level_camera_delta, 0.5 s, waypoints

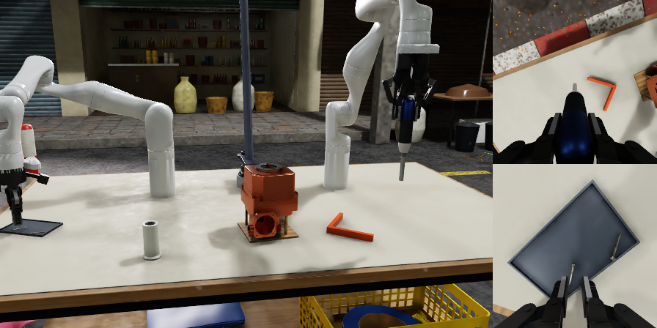R -662 465 1169, 0 100 -1, 57 -1 -82, 17. L 403 145 1077, 1 100 0, -98 1 19, 32. Camera 513, 0 25 97, 100 0 0

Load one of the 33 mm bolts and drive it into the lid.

R499513503501519500493 L500499500501500501490
